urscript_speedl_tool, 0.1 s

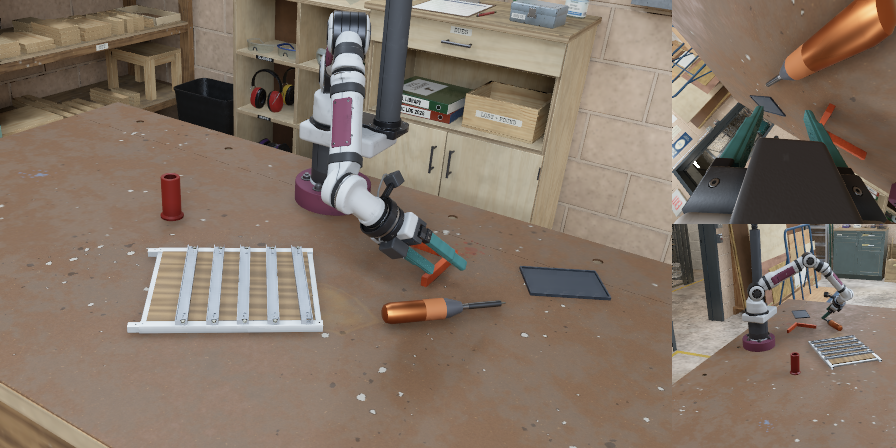R 219 605 1044, 74 63 23, -62 50 60, 60. Camera 690, 3 46 89, 100 -6 0

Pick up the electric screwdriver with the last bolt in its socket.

speedl(in_tool([0.062, -0.040, -0.043, 0.20, -0.20, 1.06]), a=5)
rq_move(64)
